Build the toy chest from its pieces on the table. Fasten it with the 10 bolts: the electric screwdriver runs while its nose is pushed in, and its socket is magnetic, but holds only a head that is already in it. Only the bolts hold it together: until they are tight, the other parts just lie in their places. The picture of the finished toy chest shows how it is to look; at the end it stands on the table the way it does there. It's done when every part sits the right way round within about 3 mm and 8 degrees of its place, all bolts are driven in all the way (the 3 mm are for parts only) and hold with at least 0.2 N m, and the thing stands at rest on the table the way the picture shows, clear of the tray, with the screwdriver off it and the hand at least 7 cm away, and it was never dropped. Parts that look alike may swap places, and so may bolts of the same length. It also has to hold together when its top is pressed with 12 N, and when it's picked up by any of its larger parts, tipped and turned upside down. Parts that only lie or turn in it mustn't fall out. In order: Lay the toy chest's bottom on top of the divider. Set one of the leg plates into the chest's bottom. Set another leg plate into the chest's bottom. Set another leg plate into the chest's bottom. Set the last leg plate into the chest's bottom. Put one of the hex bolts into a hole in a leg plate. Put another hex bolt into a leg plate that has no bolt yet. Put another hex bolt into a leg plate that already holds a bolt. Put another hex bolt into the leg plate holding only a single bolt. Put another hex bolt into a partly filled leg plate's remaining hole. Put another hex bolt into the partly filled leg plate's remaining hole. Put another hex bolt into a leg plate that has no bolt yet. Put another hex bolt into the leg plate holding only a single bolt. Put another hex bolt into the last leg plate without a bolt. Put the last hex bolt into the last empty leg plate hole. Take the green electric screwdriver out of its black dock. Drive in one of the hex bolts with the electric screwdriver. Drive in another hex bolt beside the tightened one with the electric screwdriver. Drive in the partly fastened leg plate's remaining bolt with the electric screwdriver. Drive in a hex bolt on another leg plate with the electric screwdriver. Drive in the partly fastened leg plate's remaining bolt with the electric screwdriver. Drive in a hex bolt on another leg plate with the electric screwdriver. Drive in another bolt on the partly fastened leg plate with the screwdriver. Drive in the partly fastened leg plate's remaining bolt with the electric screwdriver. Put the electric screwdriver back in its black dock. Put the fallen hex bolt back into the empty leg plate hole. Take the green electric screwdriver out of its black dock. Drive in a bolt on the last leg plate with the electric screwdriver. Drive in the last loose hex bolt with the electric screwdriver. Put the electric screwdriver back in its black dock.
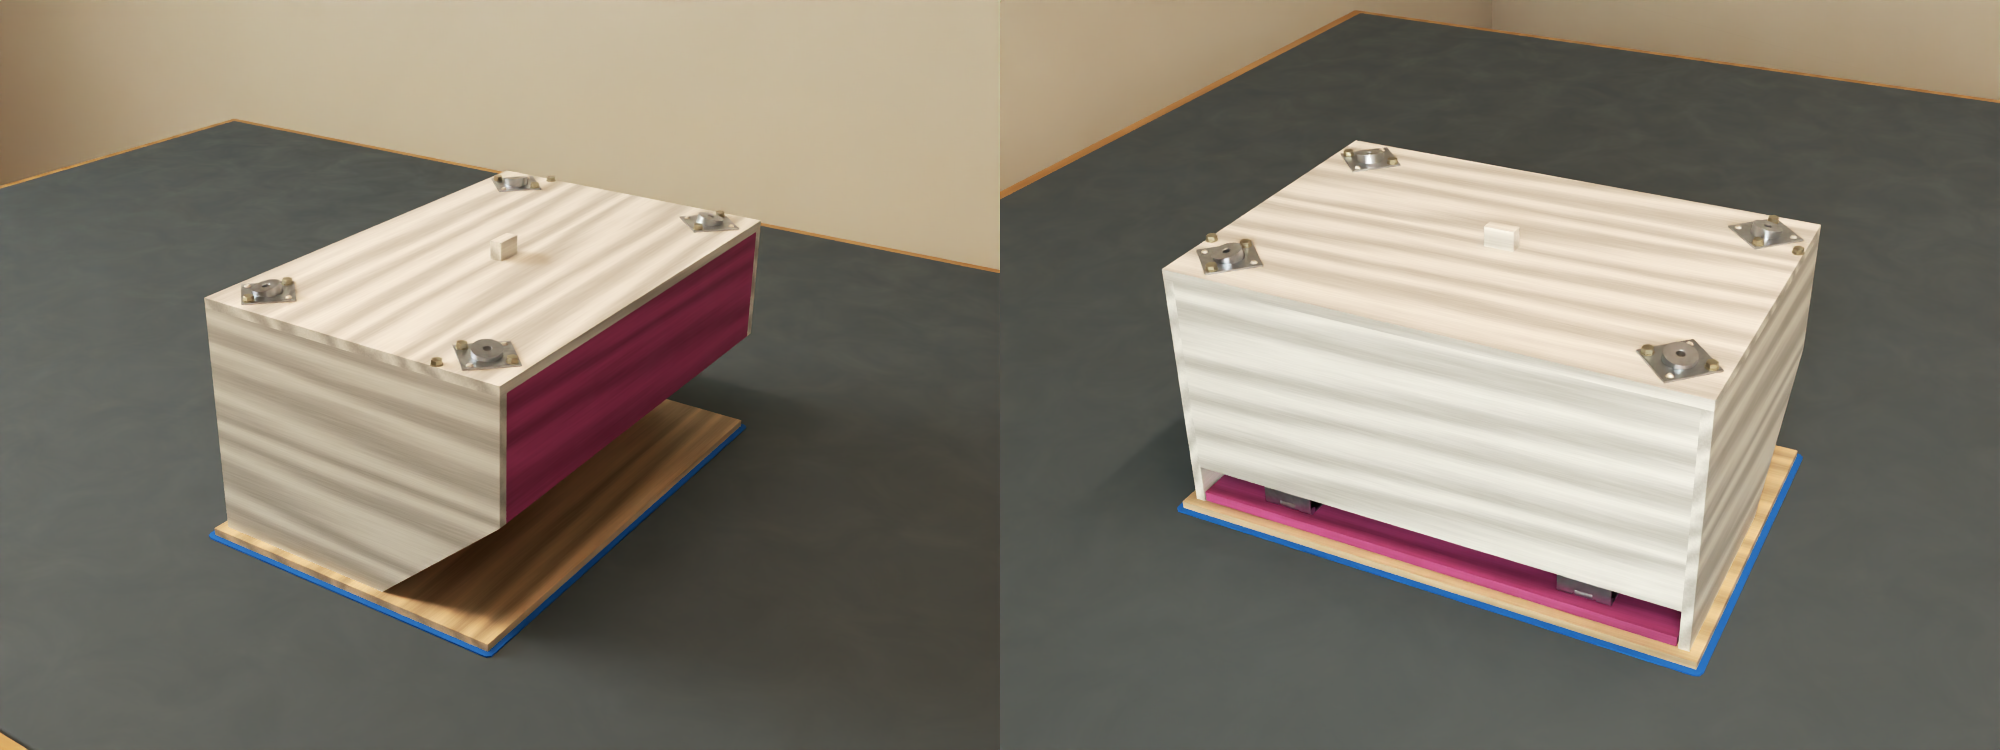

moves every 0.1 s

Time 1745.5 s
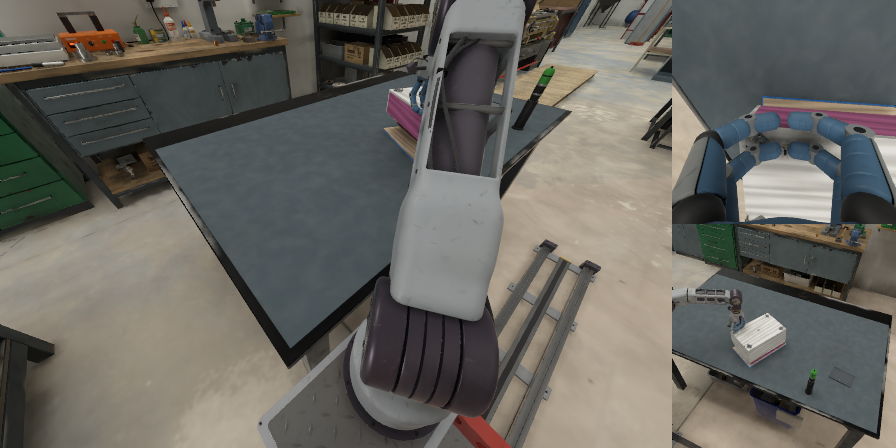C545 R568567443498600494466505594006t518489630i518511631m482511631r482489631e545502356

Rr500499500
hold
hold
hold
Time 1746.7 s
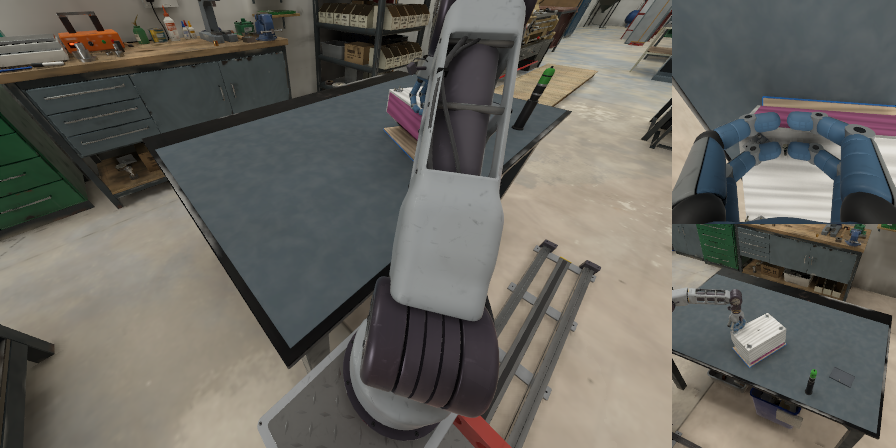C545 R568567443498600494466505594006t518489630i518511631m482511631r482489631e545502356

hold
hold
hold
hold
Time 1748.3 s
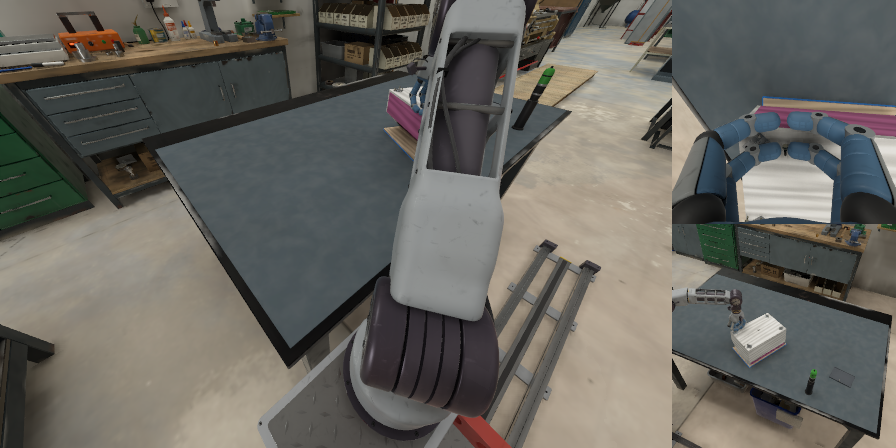C545 R568567443498600494466505594006t518489630i518511631m482511631r482489630e545502356

hold
hold
hold
Rt500502500i500498500m500498500r500501500
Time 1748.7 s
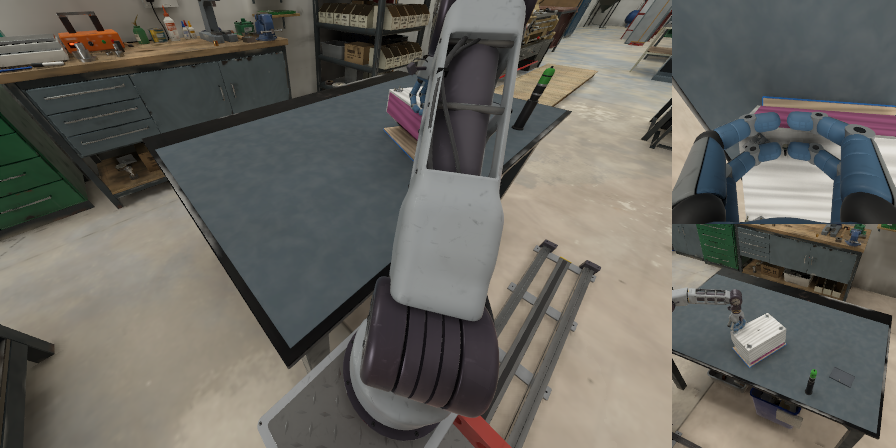C545 R568567443498600494466505594006t518489630i518511631m482511631r482489630e545502356

Rt500505500i500495500m500495500r500504500
hold
Rt500504500i500495500m500495500r500505500
Rt500500499i500499499m500498499r500502499
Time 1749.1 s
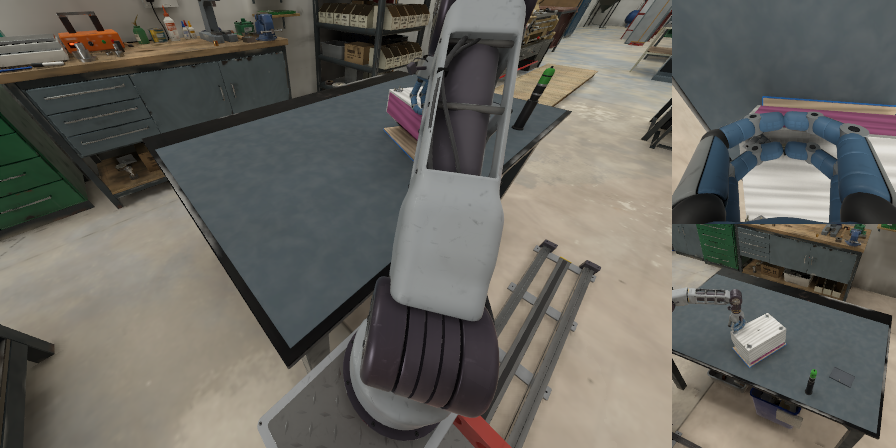C545 R568567443498600494466505594000t518494631i518507631m482508631r482491631e545502356

Rt500499499m500498498
Ri500499498
hold
hold
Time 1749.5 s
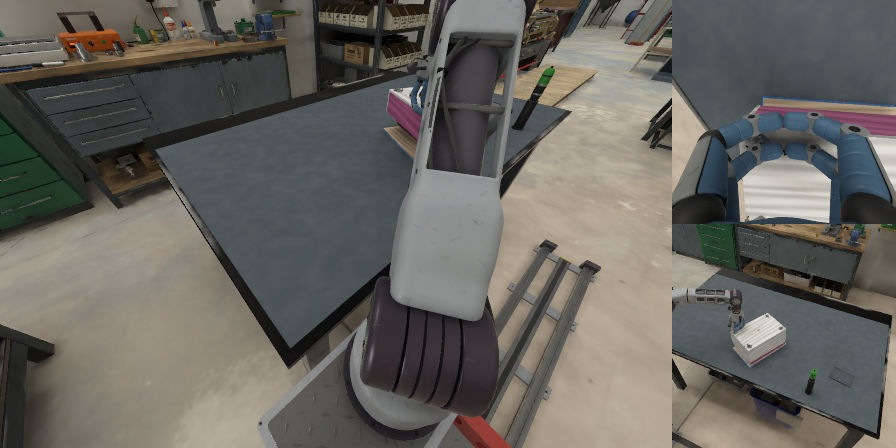C545 R568567443498600494466505594000t518492630i518507630m482508630r482491630e545502356

hold
hold
Rm500498499
hold
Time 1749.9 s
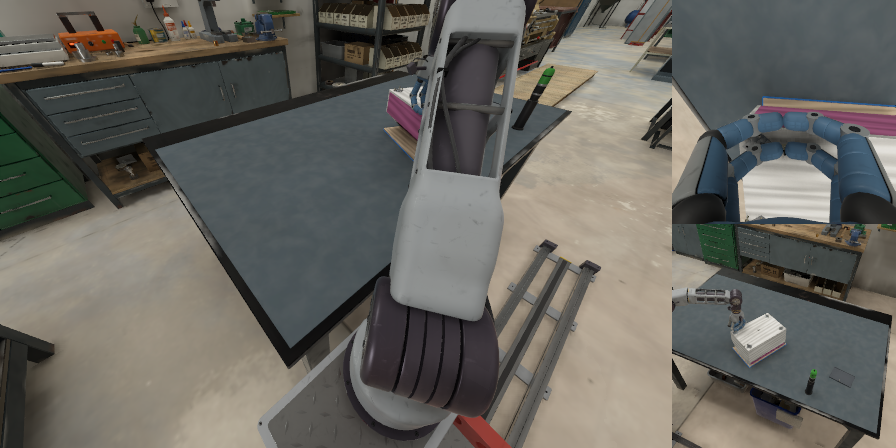C545 R568567443498600494466505594000t518492630i518507630m482508630r482491630e545502356

hold
Rt500501500
hold
R500499500
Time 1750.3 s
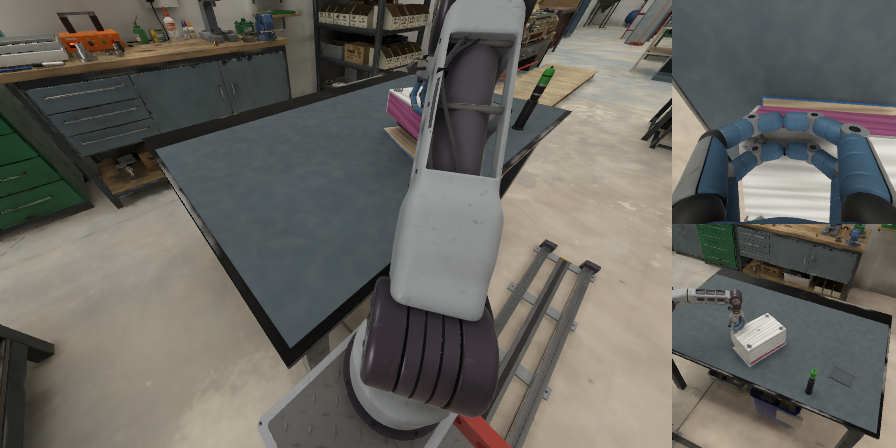C545 R568567443498600494466505594000t518493630i518507630m482509630r482491630e545502356

R499496500
R499494500i500499500
R499493500
R500493500
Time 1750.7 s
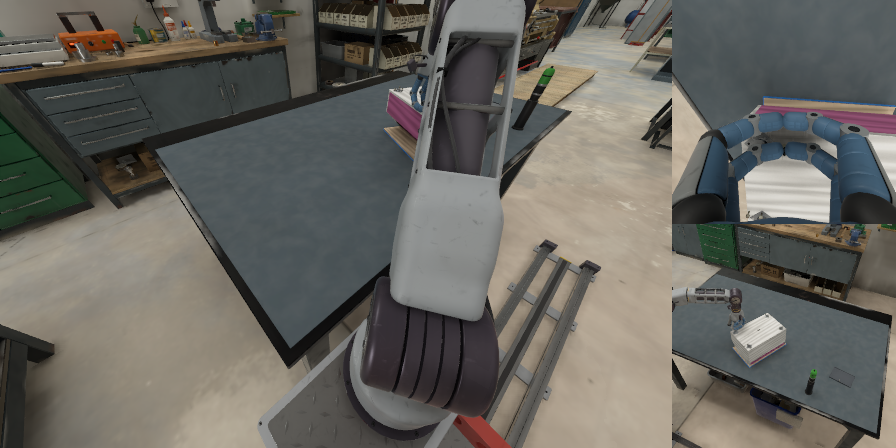C545 R568565443498600494466505594000t518493630i518506630m482508630r482491630e545502356

R500494500
R501496500
R501498499
hold
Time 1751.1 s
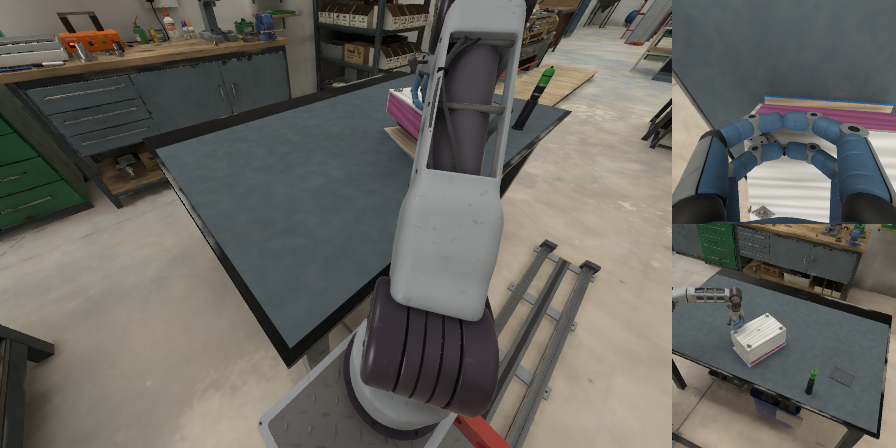C545 R568564443498600494466505594000t518493630i518506630m482508630r482491630e545501356

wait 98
R500500500500499500500t500501499i500498499m500496498r500503498
R500499500499497499500
R500497498497492497500
R501496497495487495500
